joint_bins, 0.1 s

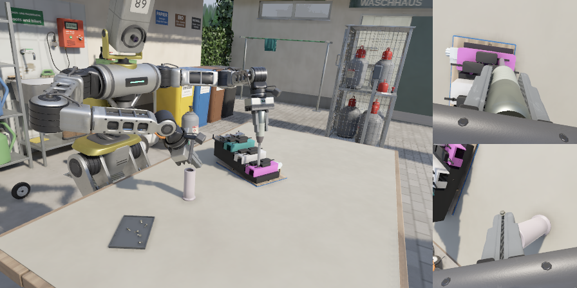R joints 81 50 -91 106 -81 46 28, 464 -82 143, 17 63 -76, 40 -75 -53, 2. L joints 90 42 -79 83 -95 85 12, 564 209 223, 24 -12 -96, -48 -88 -1, 34. Torso joints 374. Base. Camera 963 -850 526, -46 83 -32, 86 51 7

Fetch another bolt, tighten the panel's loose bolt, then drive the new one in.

126 123 127 126 126 120 107 0 128 128 128 128 128 128 128 55 128 128 128 128
